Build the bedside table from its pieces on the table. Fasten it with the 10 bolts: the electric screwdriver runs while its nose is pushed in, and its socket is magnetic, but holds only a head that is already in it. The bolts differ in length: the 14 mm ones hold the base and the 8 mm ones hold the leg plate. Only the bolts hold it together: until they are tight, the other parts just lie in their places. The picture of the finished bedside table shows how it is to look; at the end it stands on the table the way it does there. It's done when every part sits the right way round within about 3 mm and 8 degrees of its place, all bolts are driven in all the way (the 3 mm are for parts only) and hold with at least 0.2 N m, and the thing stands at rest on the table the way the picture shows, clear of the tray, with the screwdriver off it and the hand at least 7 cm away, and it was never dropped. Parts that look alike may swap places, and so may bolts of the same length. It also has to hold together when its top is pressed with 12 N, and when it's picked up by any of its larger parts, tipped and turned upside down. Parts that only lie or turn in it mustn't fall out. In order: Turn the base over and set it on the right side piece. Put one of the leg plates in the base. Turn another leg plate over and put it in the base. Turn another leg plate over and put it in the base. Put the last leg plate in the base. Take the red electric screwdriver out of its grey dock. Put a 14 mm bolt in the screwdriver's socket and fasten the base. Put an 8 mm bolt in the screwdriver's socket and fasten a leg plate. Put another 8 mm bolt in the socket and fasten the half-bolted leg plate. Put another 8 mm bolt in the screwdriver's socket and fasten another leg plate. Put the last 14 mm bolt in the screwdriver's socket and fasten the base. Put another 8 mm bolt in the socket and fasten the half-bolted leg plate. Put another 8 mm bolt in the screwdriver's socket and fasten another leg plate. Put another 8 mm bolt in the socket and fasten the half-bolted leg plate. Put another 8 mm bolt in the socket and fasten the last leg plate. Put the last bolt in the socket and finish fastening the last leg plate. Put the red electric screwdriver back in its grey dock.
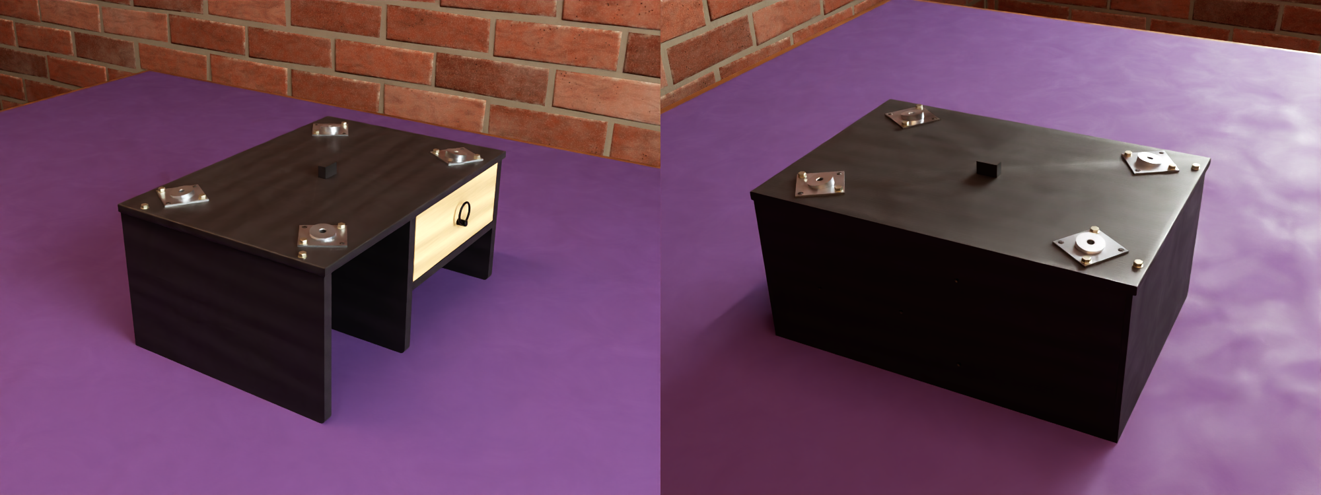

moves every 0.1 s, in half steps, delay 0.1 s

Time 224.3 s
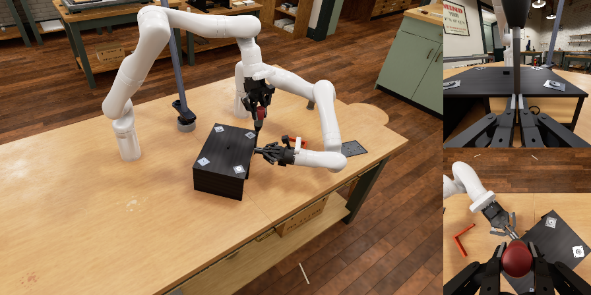C542 R544656470525593474416507446036e451575470 L547697469404503529529500596002e616658516

L498496501502500508500
hold
R501502497
R499496498
R500496500
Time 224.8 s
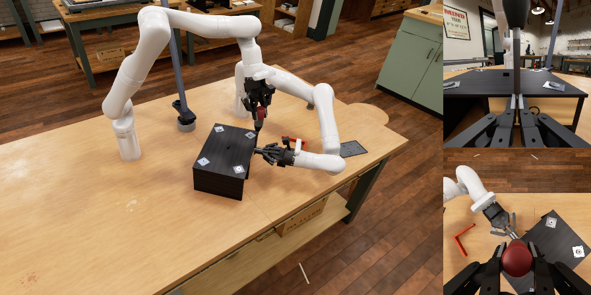C542 R544655470525593474416508446036e451574470 L547697469404500529529500596002e616660516

hold
hold
hold
Re492490523 Le506512506
hold
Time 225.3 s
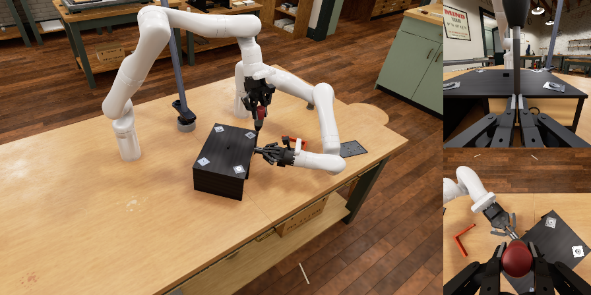C542 R544655470525593474416508446036e451574471 L547697469404500529529500596002e617661517

hold
hold
hold
R500500500
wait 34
L500500500500500500512
hold
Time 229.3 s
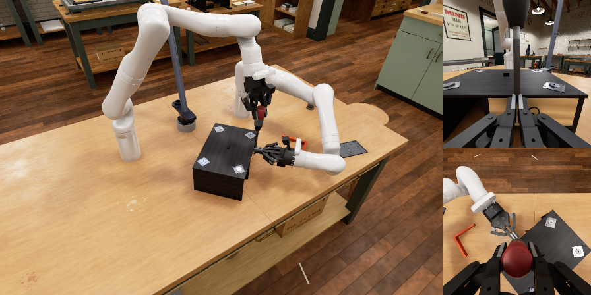C542 R544655470525593473416508446036e450573473 L547697469404500529529500596002e617661517

hold
R500496500
R499490498 L507502496
R499478498 L525502491
R499468498 L538500490
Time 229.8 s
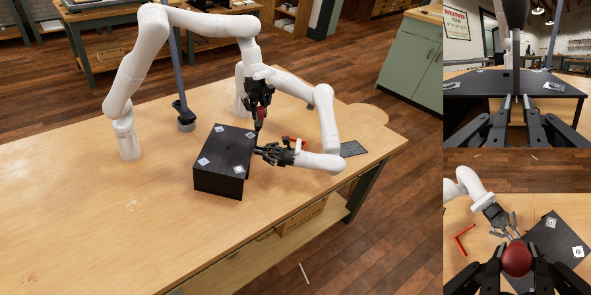C542 R544654469525593473416507446036e450573473 L549697468404500529529500596018e616662516

R501470497 L541500491499500498500
R500480496 L537502493498500497500
R500482496 L536502494
R500480496 L536502494500500496500e501526502
R498482492 L532502496499500494500e510540513
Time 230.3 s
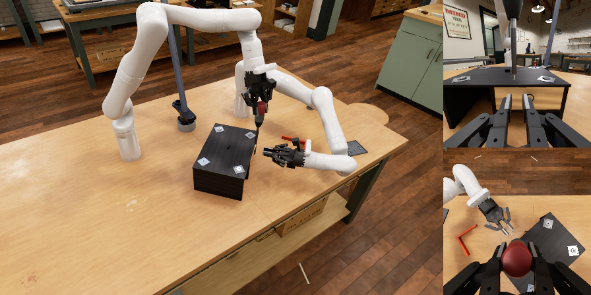C542 R544648468525593473416508446036e449572473 L559697466404503529529500596018e616666516

R493488483 L531502501498500492500e516540523
R488494475 L527504503500498491500
R487496473 L521502500498498492500
R488496475 L510500501
R486496476 L503500501499500498500
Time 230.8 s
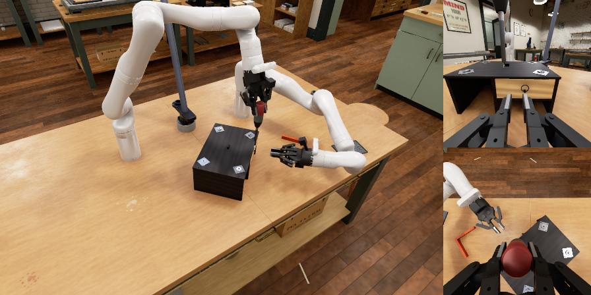C542 R541646462526593473416508446036e446571471 L565697466404509528528500596018e618670519

R486496476
R491496484 L500498500
hold
R500498500
hold
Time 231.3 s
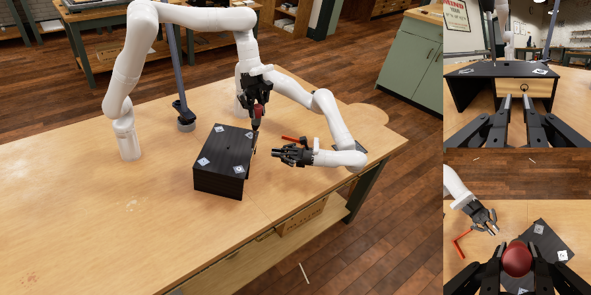C542 R540646459526593473416508446036e443570469 L565697466404510528528500596018e619670519

hold
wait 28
R499498498 L501500502500500500493
R492498486 L513494507500492500500
R483496470 L530486517501482497500
R470494448 L556482526501474493500
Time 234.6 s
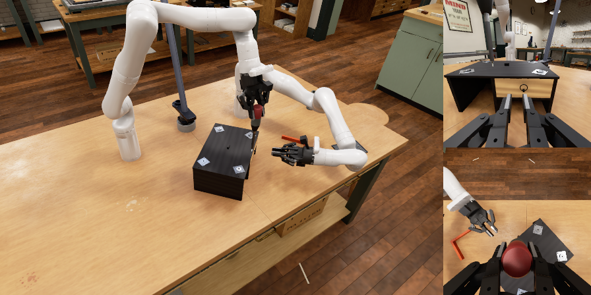C542 R537646455526593473416508446036e441569469 L569695469403511520520499598018e623667526

R464494433500498500500 L573484532502472487500
R459492420 L589492535503476477500
R455492417 L596502535506484469500
R456498422 L598510534506490462500
R462508429 L601514532507494459500
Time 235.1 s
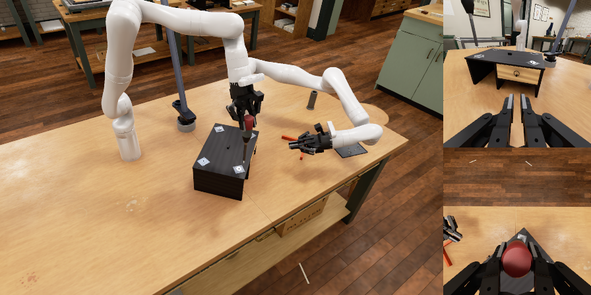C542 R528645435526593473416508446036e429566463 L589695477405531505503493600011e633652545

R473522453498500501500 L601512532509494458500
R487526477 L598516534509496458500
R498520497 L599516533509496458500
R499508498 L599516533509496458500
L600516535509494458500
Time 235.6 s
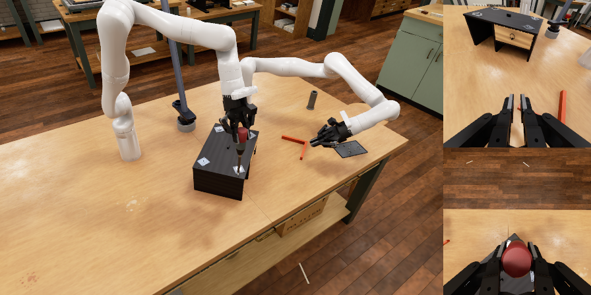C542 R524650429526593473416507446036e427566461 L615698486423563505494486599011e632637550

L601516537508492457500
L599516536506492458500
L599514533503490457500
L599514533501490458500
L598510534501490458500
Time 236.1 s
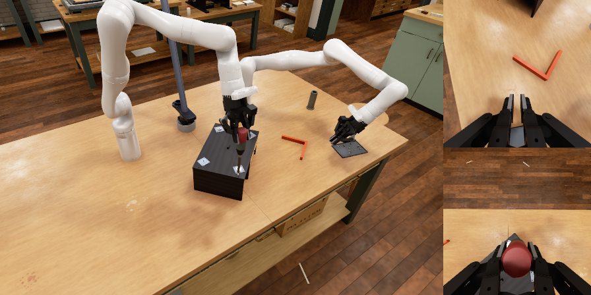C542 R524650429526593473416507446036e427566461 L640703496451587502480486597011e630624557

L599512536501488458500
L599512536501488458500
L599514533502488460500
L595518526501490461500
L584530523501492465500
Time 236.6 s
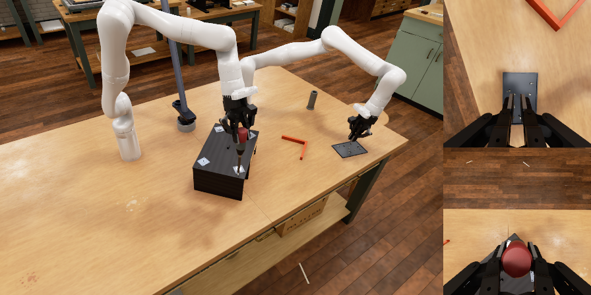C542 R524650429526593473416507446036e427566461 L667708506489599501465495594011e627613565

L564546519500492472500e502498515
L535550510500496484500
L515546506500498491500
L501528497
hold
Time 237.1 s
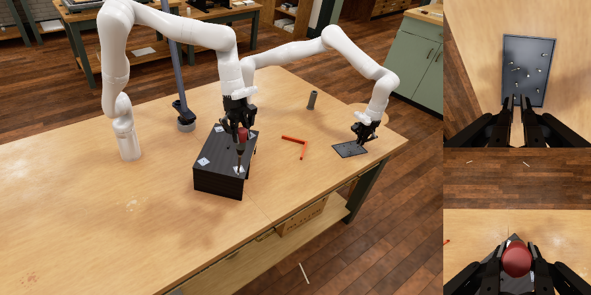C542 R524650429526593473416507446036e427566461 L673718508499600502462498593011e628615566

L499502498
hold
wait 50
R501500502 L500502500
R501504502 L500508500
R501506502 L500512500
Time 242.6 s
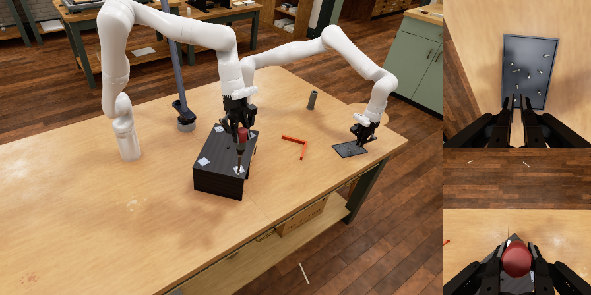C542 R524651429526593473416507446036e427566461 L673719507500600501462499593011e628615566

R501506502 L500514500
R501504502 L500510500
R502504499 L500512500
R501502497 L500512500
R501502497 L501512502
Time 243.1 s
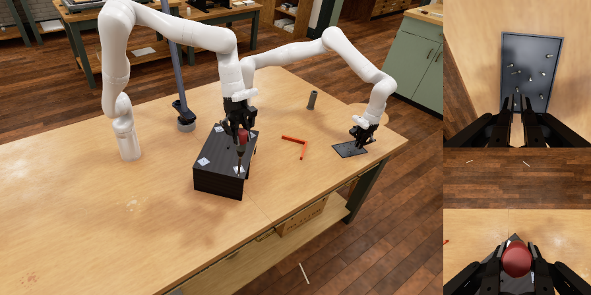C542 R525652429526593473416507445036e428566461 L673723507499600501462498593011e629617566

L500510500
R500502500 L500510500
R500502500 L500510500
R500504500 L500510500
R500504500
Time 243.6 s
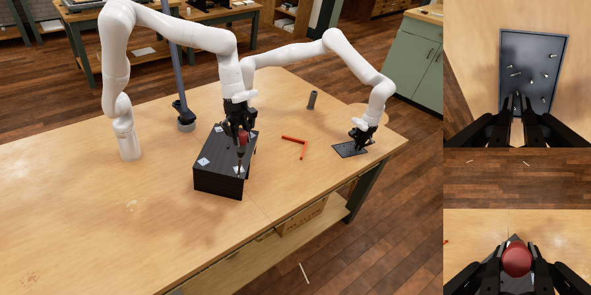C542 R525654429526593473416507446036e428567461 L673725507499600501462499593011e630618566

R500506500 L500504500
R501504502
R498506501 L500500500500500500495
R498504501
R500508500
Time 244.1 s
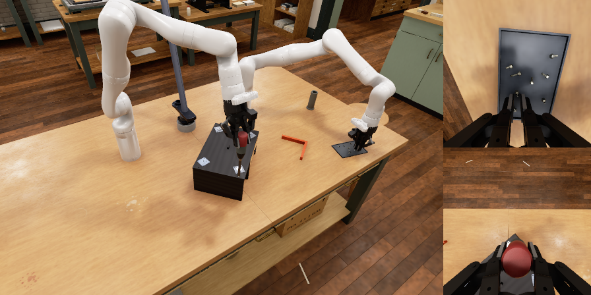C542 R525655429526593472416507445036e428566461 L673725507499600501462498593009e630618566

R500510500
R500512500
R498512501 L500502500
R500512500
L500504500
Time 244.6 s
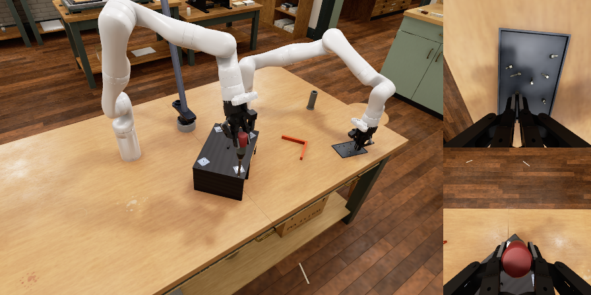C542 R525655429526593472416507446036e428567461 L673725507499600501462499593002e630618566

hold
L500506500
R498512501
hold
hold
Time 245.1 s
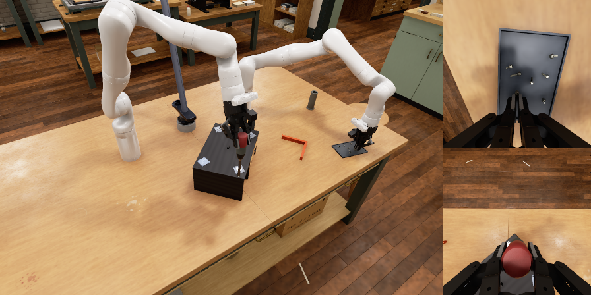C542 R525655429526592472416507445036e428567461 L673725507499600501462499593002e630618566

R500512500
hold
hold
hold
hold
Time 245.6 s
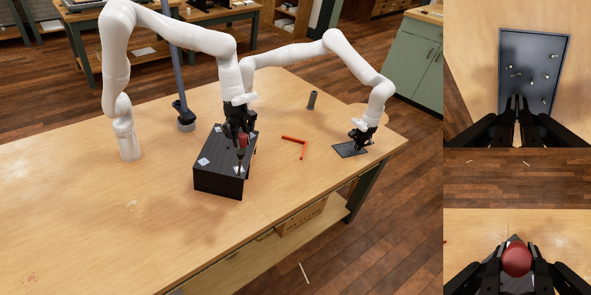C542 R525656429526593472416507446036e428567461 L673725507499600501462498593002e630618566

R500512500
hold
hold
hold
R500512500
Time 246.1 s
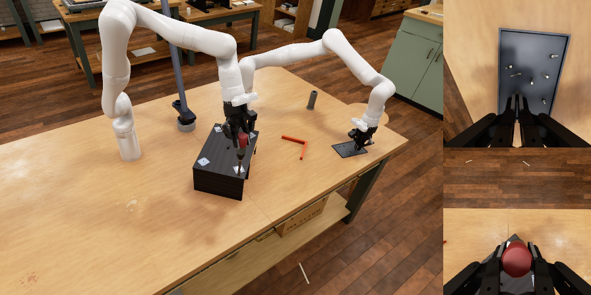C542 R525656429526593472416507446036e428567460 L673725507499600501462498593002e630618566

hold
hold
hold
R500512500
hold
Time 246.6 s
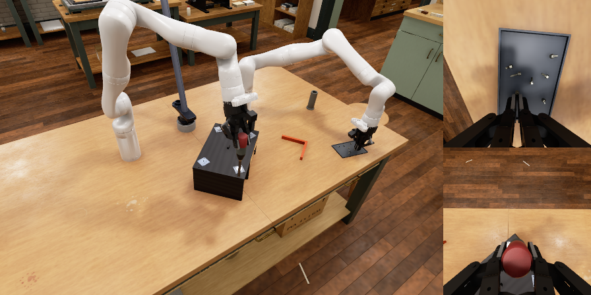C542 R525656429526593472416507446036e428567460 L673725507499600501462498593002e630618566

hold
R498512501
hold
R500512500
hold
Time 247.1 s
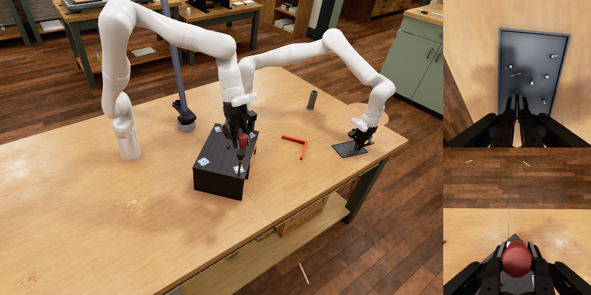C542 R525656429526593472416507445036e428567460 L673725507499600501462498593002e630618566

hold
hold
R498512501
hold
hold
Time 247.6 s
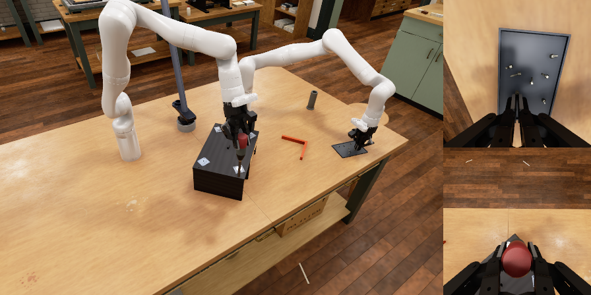C542 R525657429526592472417507445036e428567461 L673725507499600501462498593002e630618566

R500512500
hold
hold
R500512500
hold
